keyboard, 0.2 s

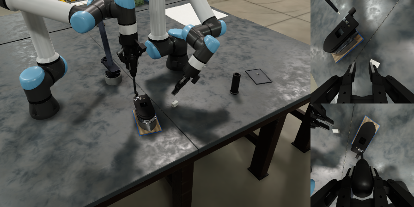R -135 586 1041, 0 100 -1, -72 -1 -70, 35. L 67 753 1055, -57 82 -10, 34 34 87, 32. Camera 865, -3 62 78, 100 5 0

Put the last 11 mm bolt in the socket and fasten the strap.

R> a2 f10 x35 L> a6 f3 w11 k5 e3 l11 z4
